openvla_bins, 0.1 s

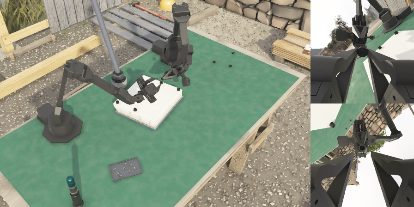R 14 -117 1726, 68 -50 54, -52 -84 -12, 34. L 49 -139 1760, -69 50 -52, -49 20 85, 18. Camera 1271, -1 -74 -67

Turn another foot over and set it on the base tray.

128 128 128 128 128 128 130 128 129 128 128 127 128 54
